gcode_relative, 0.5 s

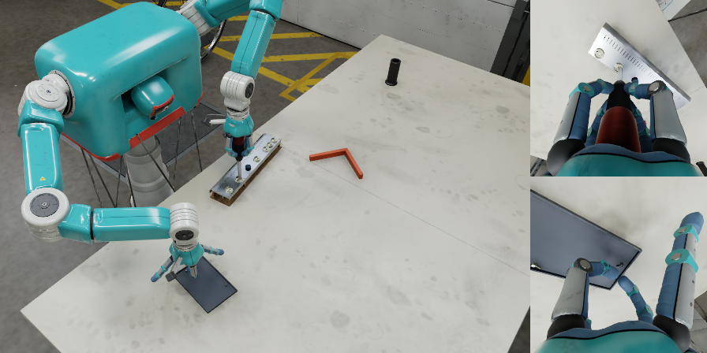R 473 -248 23, -13 6 -99, -90 40 14, 5, tips 0 -9 111, 92 0 112, 0 9 111, -92 0 112. L 376 72 154, 1 -3 -100, -100 0 -1, 22, tips 0 19 121, 18 0 122, 0 -17 121, -18 0 121. Base. Camera 1098 -713 1091, -45 56 -70, 78 63 0

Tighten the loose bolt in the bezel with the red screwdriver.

T1 G91 G1 X0.0 Y0.0 Z0.0 A0.0 B0.0 C0.0 S5.3
T2 G91 G1 X0.0 Y0.0 Z0.0 A0.0 B0.0 C0.0 S7.6
T2 M100 (thumb) 0.0 -0.5 -1.0
